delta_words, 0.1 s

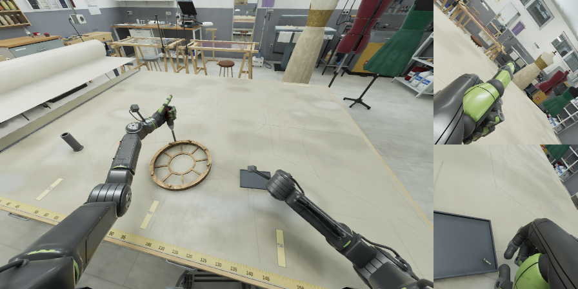R 250 579 315, 4 100 5, 63 -7 78, 1, tips 18 35 106, 18 59 108, 7 43 74, -10 40 66, -21 39 60. L -174 384 613, 98 4 22, 22 5 -98, 0, tips 65 -95 79, 23 -33 63, 5 -30 62, -11 -29 63, -29 -45 75. Base. Head 0 45. Camera 1365, 0 71 70, 100 0 0

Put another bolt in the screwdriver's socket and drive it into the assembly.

R right 0 open 1t500500500i500500500m500500500r500500500l500500500 L right 0 tipaway 0t499499500i500497497m500495495r499497495l500500499 B500500500
